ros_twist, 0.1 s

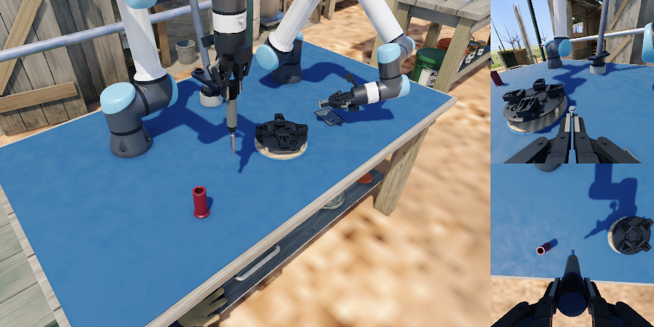R 484 -277 360, 0 0 -100, -5 100 -1, 35. L 443 218 101, -65 -70 -28, -71 70 -11, 3. Camera 1108 -781 788, -57 50 -65, 66 75 0

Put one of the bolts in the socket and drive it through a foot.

right_twist: {linear: {x: -0.037, y: 0.246, z: 0.018}, angular: {x: 0.02, y: 0.00, z: 0.13}}
right_gripper: {position: 0.025}
left_twist: {linear: {x: -0.033, y: -0.051, z: 0.003}, angular: {x: 0.03, y: 0.31, z: 0.12}}
left_gripper: {position: 0.000}
